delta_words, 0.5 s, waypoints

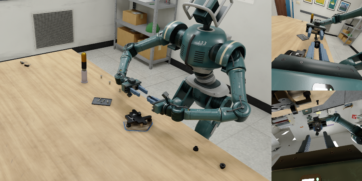R 83 798 1446, 62 0 -79, 79 0 62, 44. L 132 804 1393, -59 10 80, 81 0 59, 16. Base. Camera 948, 3 48 88, 100 -6 0

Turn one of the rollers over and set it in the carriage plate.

R right 0 tipaway 1 ccw 1 L left 13 up 7 away 9 tipaway 4 ccw 2 tipleft 3 close 7 B500501500
